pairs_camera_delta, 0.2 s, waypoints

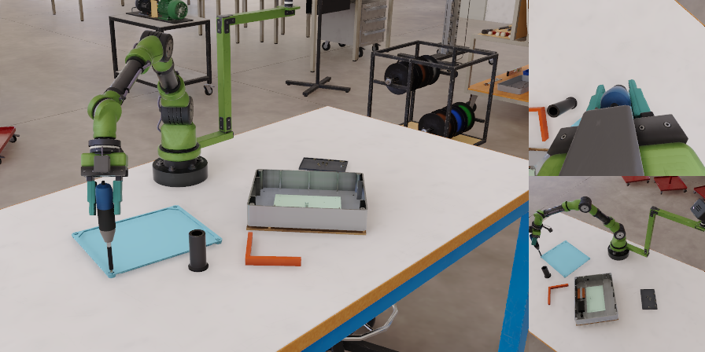R -347 73 1440, 2 100 -8, -100 2 -8, 42. Camera 803, 0 -92 -39

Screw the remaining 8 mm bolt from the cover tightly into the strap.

position x=-2 y=+4 z=+2 rotation rx=+0.0 ry=-0.8 rz=-0.3 grip=-40
